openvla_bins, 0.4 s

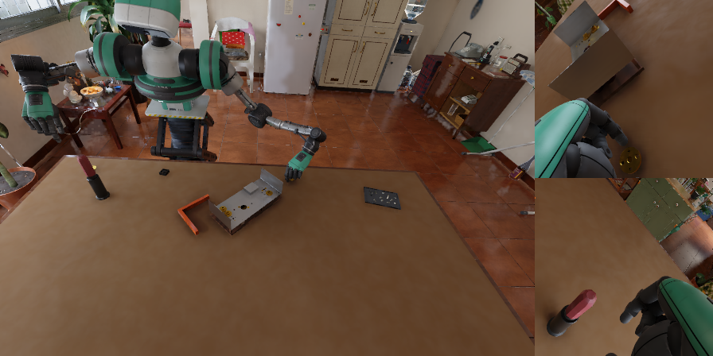R -702 -147 821, -7 73 68, 37 65 -66, 23, tips 15 21 124, 15 74 125, 7 44 74, -10 40 66, -21 39 59. L 113 -3 1109, -9 74 66, 73 -41 55, 25, tips 15 -18 124, 15 -73 125, 7 -43 72, -10 -41 63, -22 -41 56. Base. Camera 1515, 7 -73 -68

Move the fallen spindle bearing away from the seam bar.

128 128 128 128 128 128 60 128 128 128 128 128 128 128 128 128 128 128 128 128 128 128 128 125 125 128 128 128 65 128 127 128 128 128 128 128 128 129 128 127 129 129 129 130 128 128 128
